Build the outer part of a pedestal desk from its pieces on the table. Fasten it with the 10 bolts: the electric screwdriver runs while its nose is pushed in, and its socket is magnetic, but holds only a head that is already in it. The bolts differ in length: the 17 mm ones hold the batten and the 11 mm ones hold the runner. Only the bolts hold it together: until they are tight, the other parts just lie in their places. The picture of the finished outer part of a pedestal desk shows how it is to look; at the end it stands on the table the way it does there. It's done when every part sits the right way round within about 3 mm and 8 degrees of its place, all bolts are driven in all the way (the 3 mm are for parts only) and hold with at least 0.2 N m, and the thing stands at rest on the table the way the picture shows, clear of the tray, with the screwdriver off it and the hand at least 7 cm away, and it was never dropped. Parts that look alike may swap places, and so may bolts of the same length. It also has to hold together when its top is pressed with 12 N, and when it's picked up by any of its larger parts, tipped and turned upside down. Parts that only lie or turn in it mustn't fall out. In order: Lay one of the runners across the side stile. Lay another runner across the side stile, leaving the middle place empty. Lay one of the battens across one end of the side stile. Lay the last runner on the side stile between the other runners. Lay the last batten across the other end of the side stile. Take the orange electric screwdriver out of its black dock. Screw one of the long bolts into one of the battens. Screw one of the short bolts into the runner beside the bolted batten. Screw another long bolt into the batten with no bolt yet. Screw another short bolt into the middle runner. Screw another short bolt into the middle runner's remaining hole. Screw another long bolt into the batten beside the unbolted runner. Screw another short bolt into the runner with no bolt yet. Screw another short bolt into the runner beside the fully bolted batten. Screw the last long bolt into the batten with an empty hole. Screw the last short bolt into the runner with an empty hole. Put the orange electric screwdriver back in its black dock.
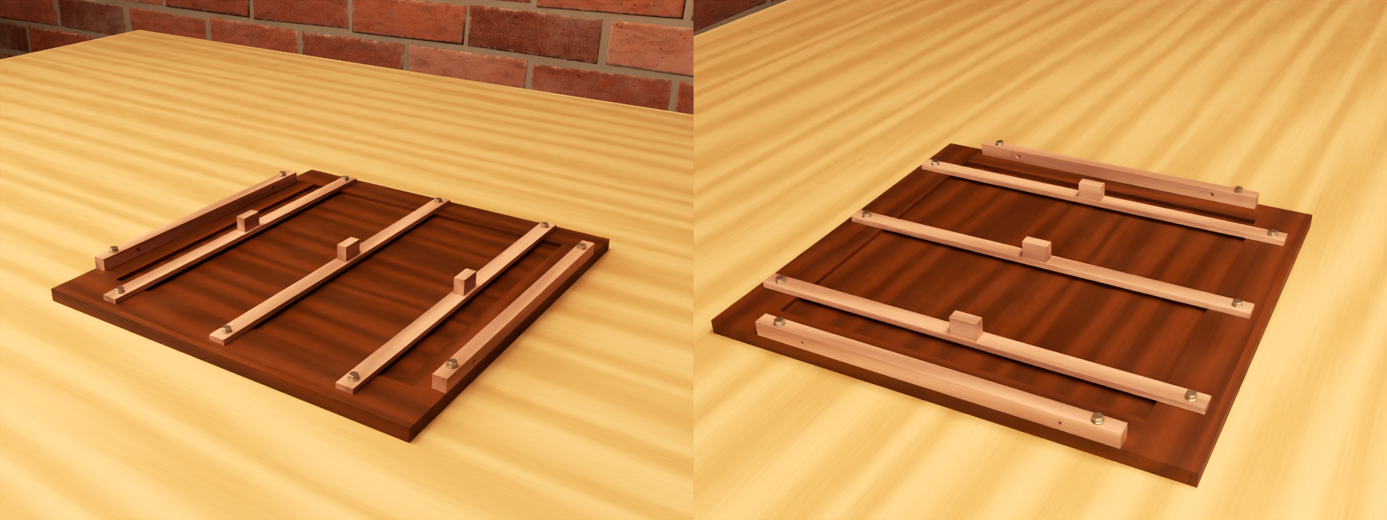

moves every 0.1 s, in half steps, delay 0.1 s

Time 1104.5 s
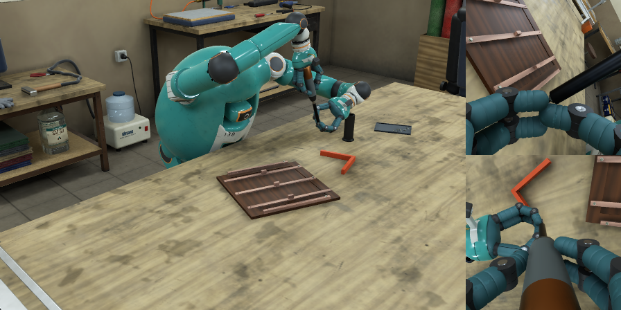C524 R562629679527596511416529455020t500481645i512517646m488519646e489598632 L570665686424537446441427534000t500505629i512496630m488496630e608666789

L497500500
Rt500517494 L496500499
hold
hold
L501502498
Rt500517493 L503506500
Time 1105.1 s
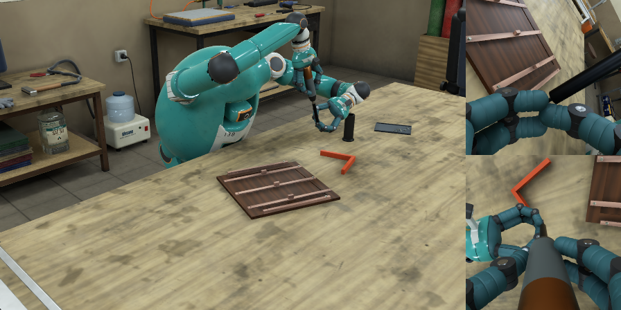C524 R562629679527596511416529455020t500481645i512517646m488519646e489598632 L570665687424537446441427534000t500505629i512495630m488496630e608666789

L503512502
L503514502
L503514502
L504514501
L504508498
